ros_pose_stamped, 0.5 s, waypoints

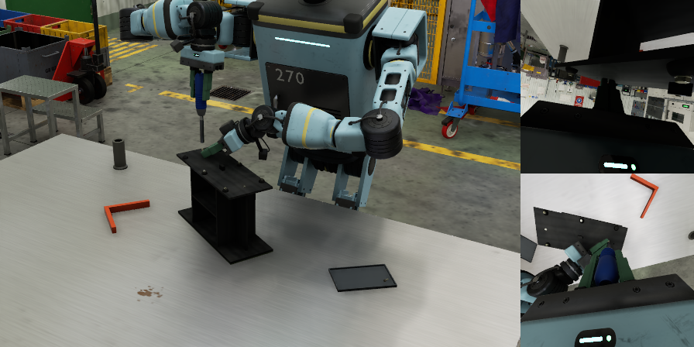R 400 -162 372, 13 -1 -99, -7 -100 0, 29. L 394 -149 205, 22 -80 -55, 97 26 0, 2. Base. Camera 1841 858 966, -78 -45 -42, -50 86 1
right_pose: {position: {x: 0.3997, y: -0.1624, z: 0.3719}, orientation: {x: 0.997, y: -0.037, z: 0.066, w: 0.003}}
right_gripper: {position: 0.0291}
left_pose: {position: {x: 0.3942, y: -0.1493, z: 0.2047}, orientation: {x: 0.536, y: 0.699, z: -0.286, w: 0.377}}
left_gripper: {position: 0.0018}
base: {forward: 0.0000, left: 0.0000, turn_left: 0.000}

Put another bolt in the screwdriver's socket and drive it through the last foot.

right_pose: {position: {x: 0.4013, y: -0.1621, z: 0.3659}, orientation: {x: 0.997, y: -0.038, z: 0.066, w: 0.003}}
right_gripper: {position: 0.0004}
left_pose: {position: {x: 0.3950, y: -0.1489, z: 0.1988}, orientation: {x: 0.536, y: 0.703, z: -0.283, w: 0.372}}
left_gripper: {position: 0.0028}
base: {forward: 0.0000, left: -0.0001, turn_left: 0.000}
